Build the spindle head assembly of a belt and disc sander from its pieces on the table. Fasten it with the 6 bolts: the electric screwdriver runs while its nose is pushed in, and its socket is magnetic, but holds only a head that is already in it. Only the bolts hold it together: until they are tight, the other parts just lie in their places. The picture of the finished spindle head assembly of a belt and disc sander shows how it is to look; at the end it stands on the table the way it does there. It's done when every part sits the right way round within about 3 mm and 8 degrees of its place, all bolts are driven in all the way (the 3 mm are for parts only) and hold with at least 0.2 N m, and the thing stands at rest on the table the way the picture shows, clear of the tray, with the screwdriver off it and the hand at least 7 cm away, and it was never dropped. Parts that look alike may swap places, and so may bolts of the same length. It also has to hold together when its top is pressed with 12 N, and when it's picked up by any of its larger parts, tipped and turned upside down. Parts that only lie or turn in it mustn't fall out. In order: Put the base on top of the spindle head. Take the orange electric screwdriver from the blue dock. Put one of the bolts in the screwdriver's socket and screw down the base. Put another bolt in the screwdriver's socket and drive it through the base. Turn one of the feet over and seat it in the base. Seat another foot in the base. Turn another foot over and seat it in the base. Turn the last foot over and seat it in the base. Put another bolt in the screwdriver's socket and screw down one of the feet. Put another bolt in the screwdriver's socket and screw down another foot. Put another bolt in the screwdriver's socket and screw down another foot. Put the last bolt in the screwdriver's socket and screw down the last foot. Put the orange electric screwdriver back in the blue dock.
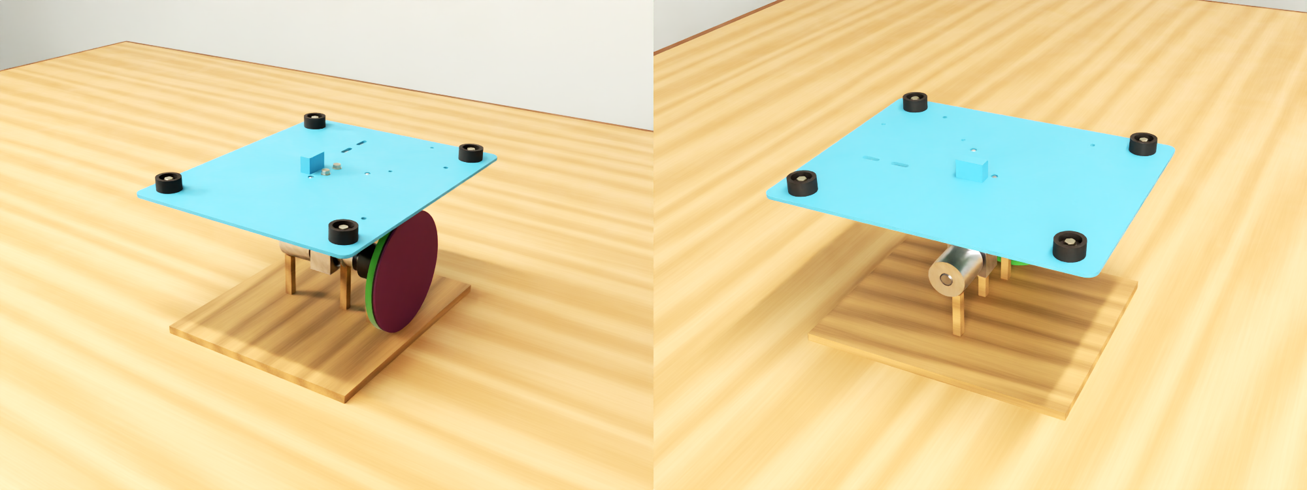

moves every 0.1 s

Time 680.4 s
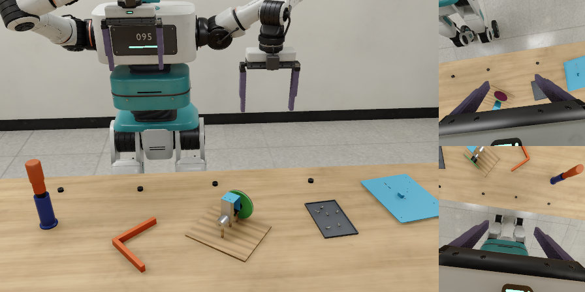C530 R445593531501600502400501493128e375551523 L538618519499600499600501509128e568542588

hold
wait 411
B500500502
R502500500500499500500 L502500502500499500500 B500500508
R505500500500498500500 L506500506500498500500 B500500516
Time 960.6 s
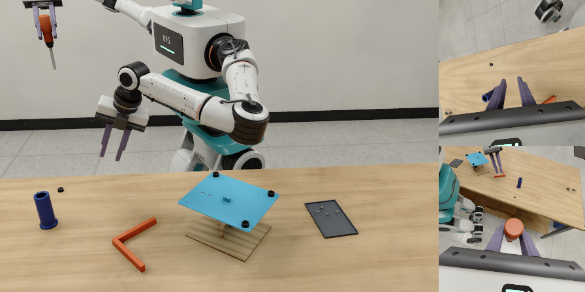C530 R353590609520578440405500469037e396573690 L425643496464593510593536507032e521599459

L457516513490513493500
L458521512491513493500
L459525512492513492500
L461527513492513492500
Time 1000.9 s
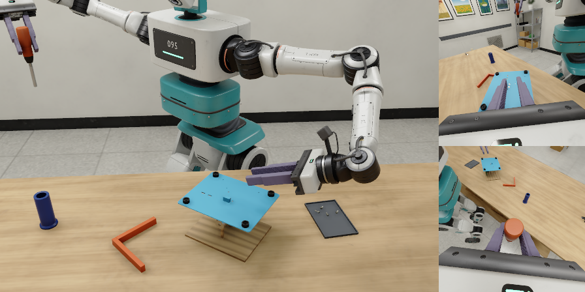C530 R356590562538578450420500439037e373570656 L529637461413537533536500593028e595580503

R503499487500497500500 L513500503500497500500 B500500569
R503499489 L511500503500498500500 B500500573
R503499491500499500500 L509500503500498500500 B500500576
R503499492500498500500 L507500503 B500500578
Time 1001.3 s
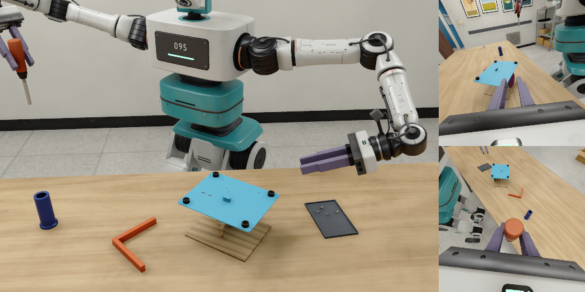C530 R369589527550578462439501421037e362568623 L562637475408537509510500600028e614579532

R503499494 L505500503500499501500 B500500579
R502499497 L504501502 B500500579
R501499499 L502500502 B500500578
R499499501 L499499500 B500500576
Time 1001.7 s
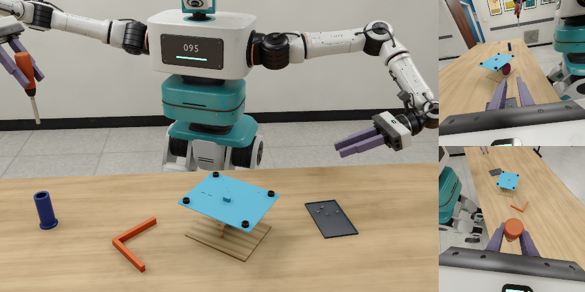C530 R387589500557578474458501409037e359567588 L587637493408536488487500599028e625578564

R498500502 L497500498 B500500573
R496499504499501500500 L496500497501501500500 B500500569
R494499506499502500500 L496500495501502500500 B500500564
R493499507500502500500 L495500493500502500500 B500500558
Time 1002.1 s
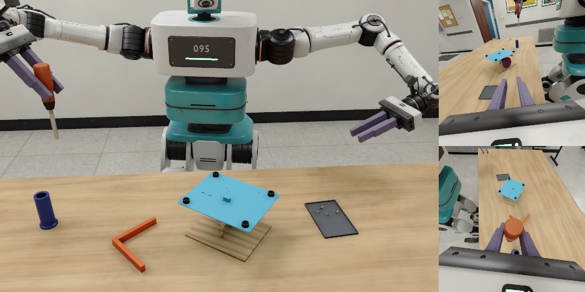C530 R408590480561578486478500403037e363568561 L605637514412537470467499595028e629579592

R491499507500502500500 L493500492500502500500 B500500552
R489499508500503500500 L492500490500503500500 B500500545
R488499509500503500500 L492500488500503499500 B500500537
R486499510500503500500 L492500487500503499500 B500500528
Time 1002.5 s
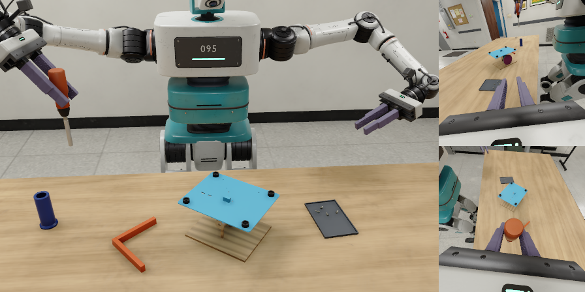C530 R421590471562578493488500401037e366570546 L613637526416537461457499590028e629580607

R484499511500504500500 L492500486500504500500 B500500519
R484499511500504499500 L491500484500504500500 B500500510
R484499510500503499500 L491500484500504500500
R486500509500503500500 L492500487500503500500
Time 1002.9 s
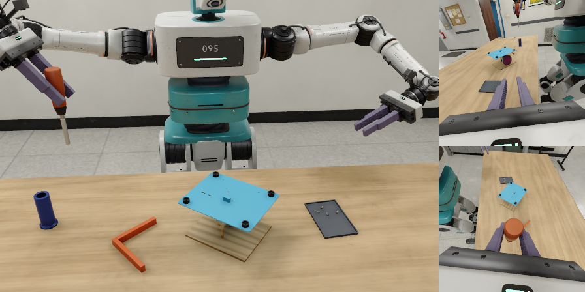C530 R417589474563577491485500401037e365573547 L611637522414537464461499592028e631583606

R491500507 L494500491500502500500
R496499504 L497500496
L500500498
R499499500500501500500
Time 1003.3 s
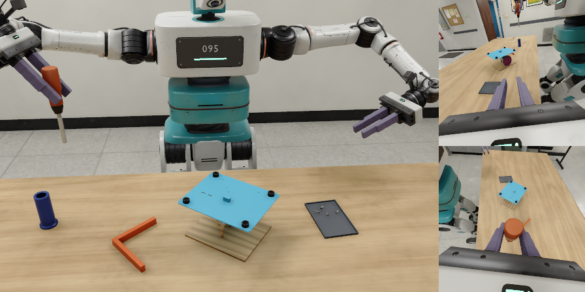C530 R415590475562578490484500401037e364575549 L610637520414537465462499592028e631584604

L500500500
hold
hold
L500500500
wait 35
L500500500500500500482
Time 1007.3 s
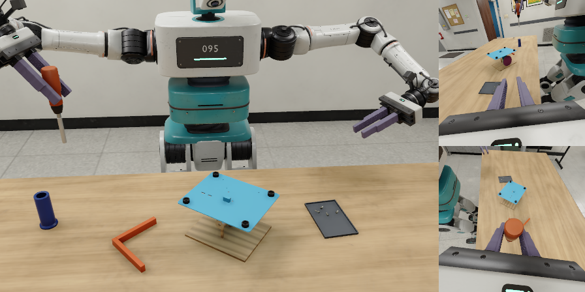C530 R415590475562577490483500401037e363575550 L610637520414537465462499592028e631584604

L498503497504500499500
L495506494509500497500
L490513487518499493500
L485518480527497489500
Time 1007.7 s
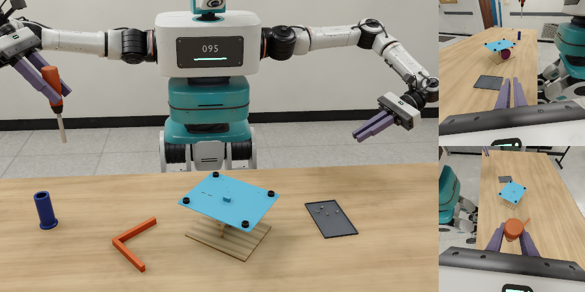C530 R415589475562578490483500401037e364575550 L606641516418550473460483590009e632584601

L481522476533494486500
L480524474535492483500
L481524472535489480500
L482524471534487478500
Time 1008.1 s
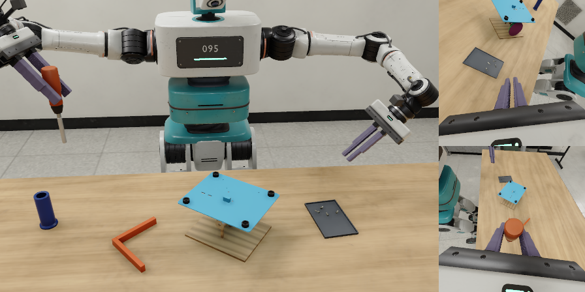C530 R415590475562578490483500401037e364575550 L598652504437578499441453565009e633591584

L481523471532485475500
L481522472529484473500e482509431
L481521473526482471500
L483520473524482469500
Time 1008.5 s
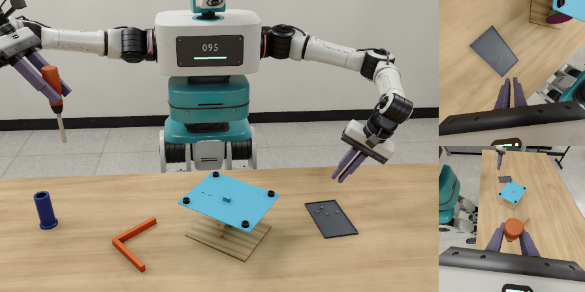C530 R415589475562577489483500401037e363574550 L590660493466591522414460532009e625596554

L485519475520483470500
L486515477515485472500
L489511483510489478500
L493507489506493485500
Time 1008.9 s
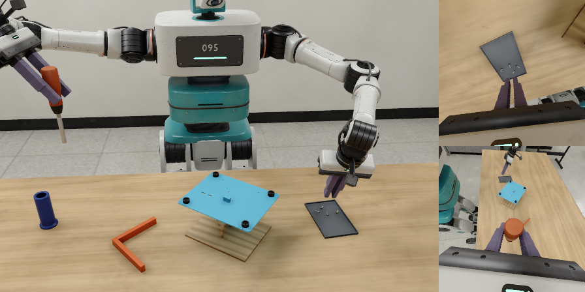C530 R415590475562578490483500401037e363574550 L584667483498590543400497503009e606598528

L497504494502496492500
hold
hold
hold
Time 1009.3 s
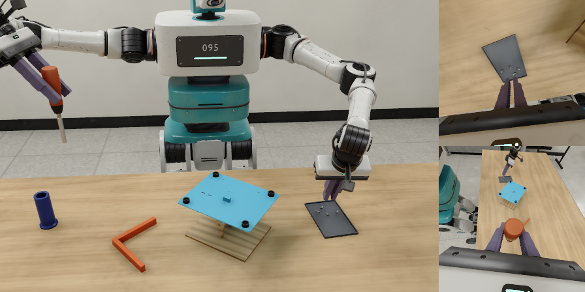C530 R415590475562577490483500401037e363574550 L583667482501590543400501501009e602598525

hold
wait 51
L500503500
L500507501500499500500
L500513501500498500500
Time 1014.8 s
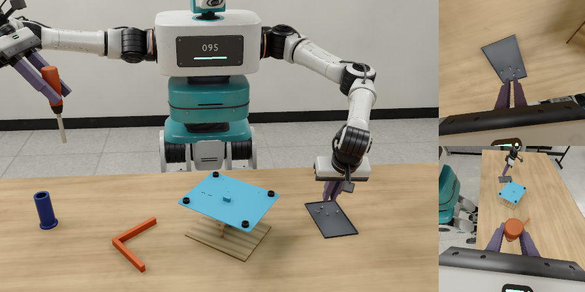C530 R415590475562577490483500401037e363574550 L583669482501590543400501500009e603599526

L501519501500497500500
L501520501500497500500
L501517501500498500500
L500512501
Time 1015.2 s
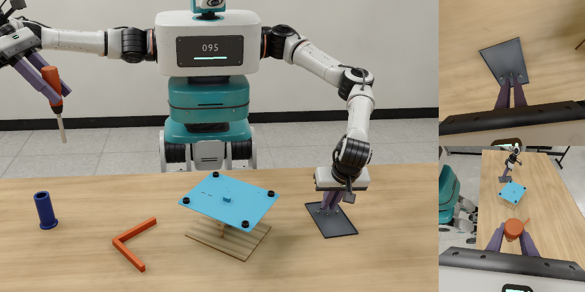C530 R415590475562577490483500401037e363574550 L584677482499590544400501496009e602602526

L499509500
L499505499
hold
hold
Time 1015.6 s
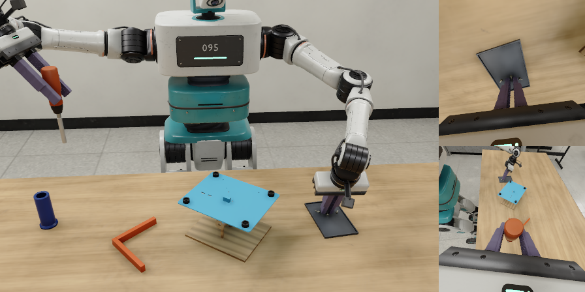C530 R415590475562577490483500401037e363574550 L583679482499590543400501496009e601603525

L500500501500500500503
L500500500500500500503
L500500500500500500503
L500500500500500500495
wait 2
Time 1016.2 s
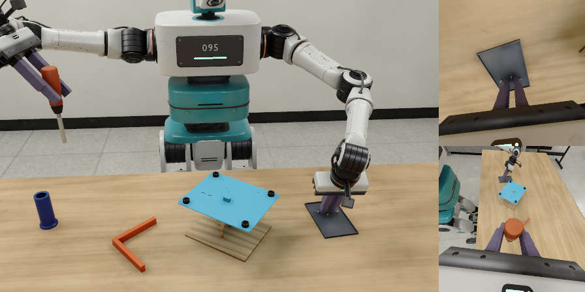C530 R415590475562577490483500401037e363574550 L583679482499590543400501496012e601603525

hold
hold
L500500500499500500500
L500501499495500500500
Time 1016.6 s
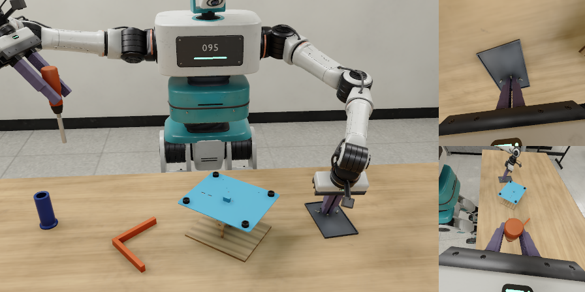C530 R415590475562577490483500401037e363574550 L583679482499590543400501496004e601603526

L500502498490500500500
L500502497486500499500
L500502496483500499500
L500503497482500500500
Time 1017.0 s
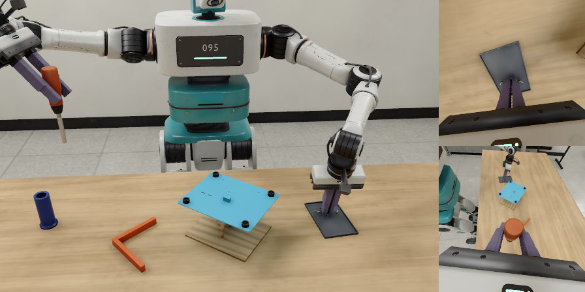C530 R415590475562577490483500401037e363574550 L583680481501597524400502496004e611602534

L501504499483499500500
L500504499487500500500
L500504500491500501500
L500503500496500501500
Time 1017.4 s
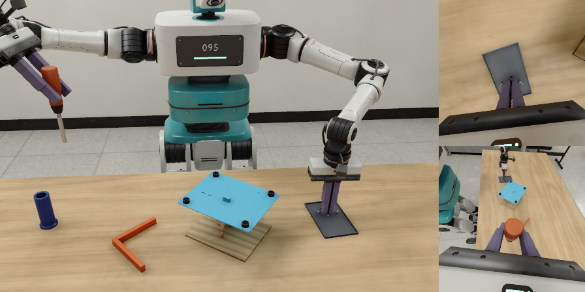C530 R415590475562577490483500401037e363574550 L583681481501600502400501496004e619601544

hold
L500503500501500500500
hold
L500503500500500500495
